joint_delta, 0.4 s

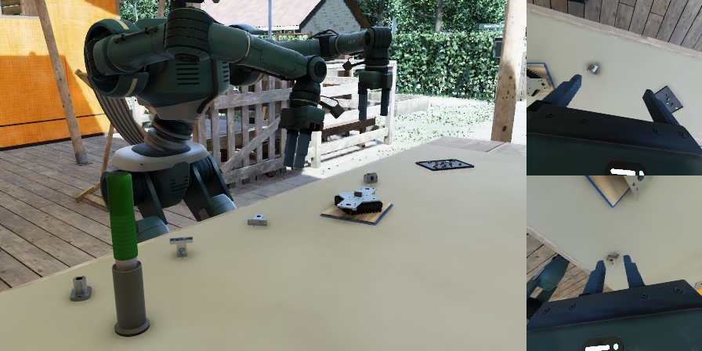R joints 100 5 -106 89 -86 93 9, 437 -24 126, 6 -33 -94, 95 -28 16, 33. L joints 106 78 -100 109 -85 94 -149, 396 391 183, 0 0 -100, 0 100 0, 110. Torso joints 332. Base. Camera 1084 -836 379, -65 71 -26, 74 67 -1

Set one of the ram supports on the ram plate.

R474492434527446514281500 L500500500501499500501500 B500500500
